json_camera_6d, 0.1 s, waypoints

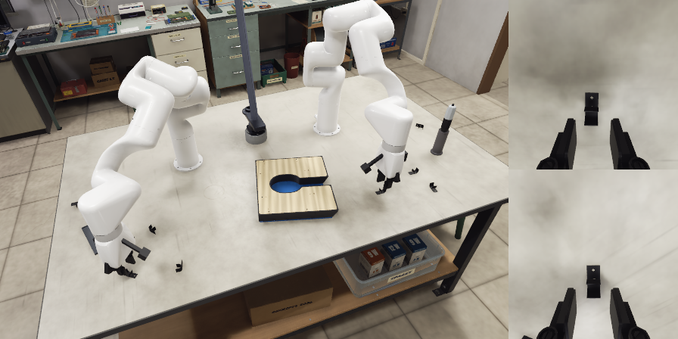R -390 284 1045, 6 76 64, -30 63 -72, 34. L 476 37 1263, 6 77 64, -29 -60 74, 34. Camera 923, -6 -77 -64
{"right": {"position": [-0.390, 0.284, 1.045], "rotation": [0.951, 0.155, -0.266, -0.302, 0.629, -0.716], "gripper": 0.034}, "left": {"position": [0.476, 0.037, 1.263], "rotation": [-0.954, 0.229, -0.192, -0.294, -0.600, 0.744], "gripper": 0.034}}

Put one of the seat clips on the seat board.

{"right": {"position": [-0.390, 0.283, 1.045], "rotation": [0.952, 0.153, -0.265, -0.301, 0.626, -0.719], "gripper": 0.034}, "left": {"position": [0.476, 0.045, 1.270], "rotation": [-0.955, 0.228, -0.189, -0.290, -0.596, 0.749], "gripper": 0.034}}
